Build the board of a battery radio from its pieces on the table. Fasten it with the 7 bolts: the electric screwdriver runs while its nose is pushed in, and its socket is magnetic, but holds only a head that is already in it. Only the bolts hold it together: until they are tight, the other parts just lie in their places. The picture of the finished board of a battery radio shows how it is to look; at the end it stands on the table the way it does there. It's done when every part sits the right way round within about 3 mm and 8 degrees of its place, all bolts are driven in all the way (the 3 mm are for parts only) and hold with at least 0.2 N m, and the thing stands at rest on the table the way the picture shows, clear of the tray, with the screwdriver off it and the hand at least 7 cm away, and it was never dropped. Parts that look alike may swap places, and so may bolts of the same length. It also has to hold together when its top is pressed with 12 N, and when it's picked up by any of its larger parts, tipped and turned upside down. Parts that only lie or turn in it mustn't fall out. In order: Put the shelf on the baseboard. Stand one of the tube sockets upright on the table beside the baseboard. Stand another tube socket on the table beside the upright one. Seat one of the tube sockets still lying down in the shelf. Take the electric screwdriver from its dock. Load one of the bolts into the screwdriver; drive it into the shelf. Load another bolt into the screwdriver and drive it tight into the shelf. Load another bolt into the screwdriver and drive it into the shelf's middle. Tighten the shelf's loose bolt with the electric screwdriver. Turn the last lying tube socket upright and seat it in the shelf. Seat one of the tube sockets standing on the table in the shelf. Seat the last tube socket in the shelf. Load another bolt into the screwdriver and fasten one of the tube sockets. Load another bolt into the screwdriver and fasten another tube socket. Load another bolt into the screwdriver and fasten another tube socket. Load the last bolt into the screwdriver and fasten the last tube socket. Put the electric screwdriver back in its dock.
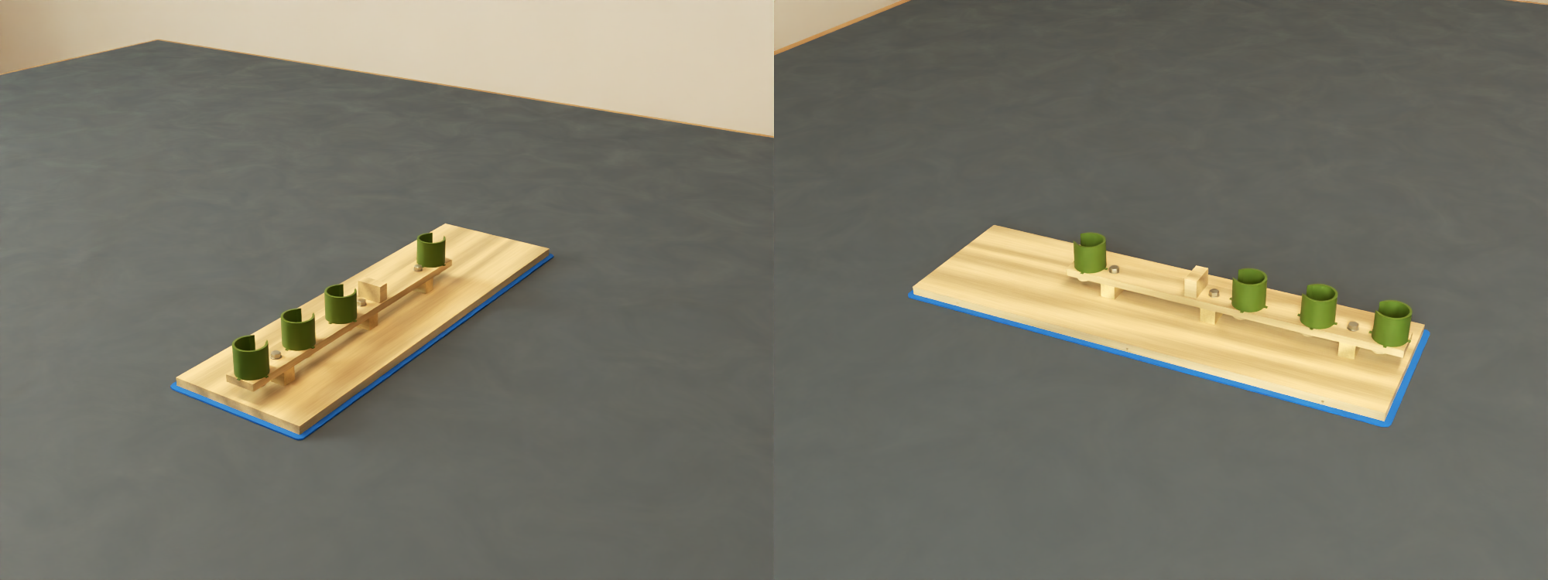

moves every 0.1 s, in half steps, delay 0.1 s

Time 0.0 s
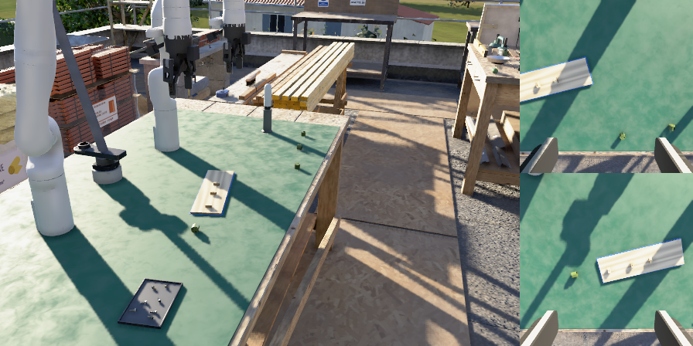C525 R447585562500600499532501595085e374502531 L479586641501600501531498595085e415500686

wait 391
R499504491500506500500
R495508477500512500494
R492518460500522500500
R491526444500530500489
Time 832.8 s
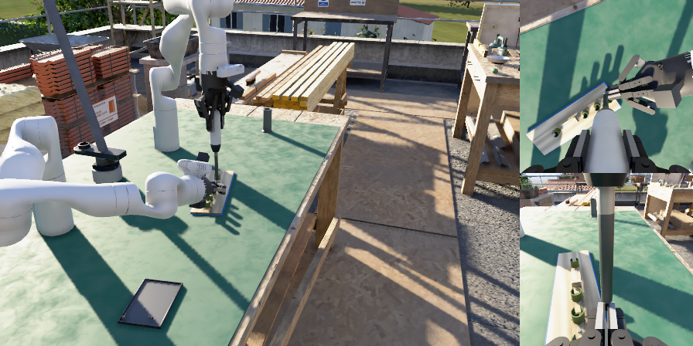C525 R469650548528536589595501470002e385606430 L471605551499600498439498421032e441528625

hold
L501498503
hold
hold
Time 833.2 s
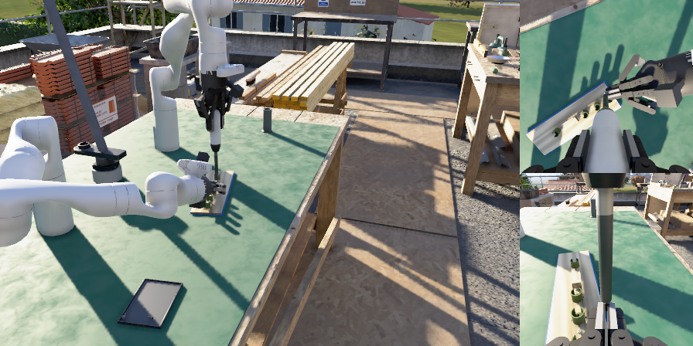C525 R469650548528536589595501470002e385606430 L471605552499600497439497421032e441527626

L501498498
L499498497500492500500
L498500499500478500500
L500498500500468500500
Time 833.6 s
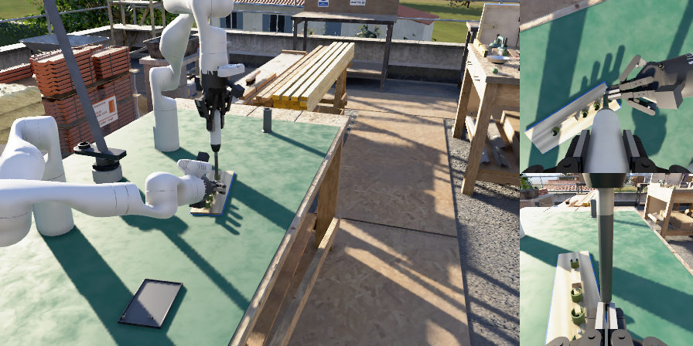C525 R469650548528536589595501470002e385606430 L471605552499600497445497417032e440527625

L500498500500466500500
L502500501500464500500
L502500501500464500500
L500498500500464500500
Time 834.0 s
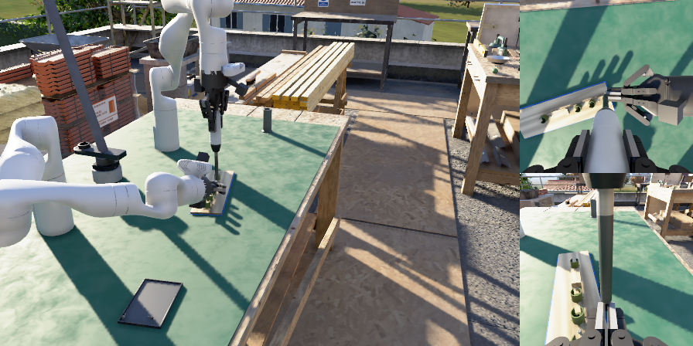C525 R469650548528536589595501470002e385606430 L471605552499600497469497405032e439527625

L500496500500466500500
L499498502500466500500
L501500503500464500500
L500500500500464500500
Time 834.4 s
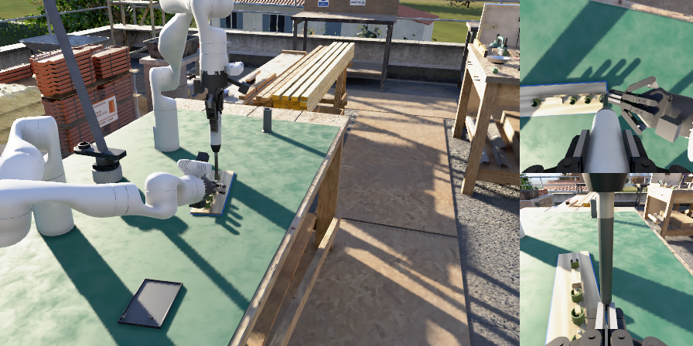C525 R469650548528536589595501470002e385606430 L471605552500600497495497400032e438527625

L500500500502464501500
L500502500502466501500
L500502500500466500500
L499502502500464500500
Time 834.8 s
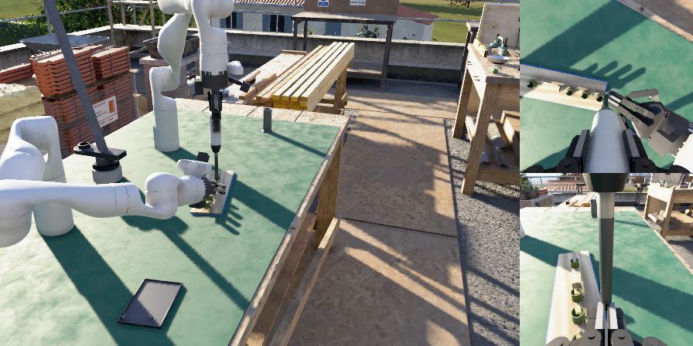C525 R469650548528536589595501470002e385606430 L471605552500600497521497402032e437527624

L499500502500464500500
L499500502500464500500
L500500500499466502500
L500500500500478500500
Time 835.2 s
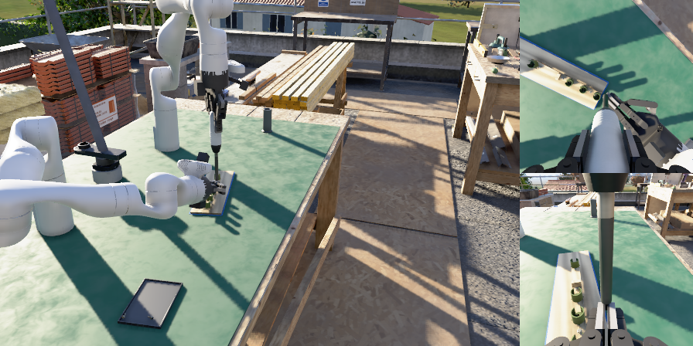C525 R469650548528536589595501470002e385606430 L471605553501600497546497411032e435527623

hold
L498500499500500500500
hold
hold
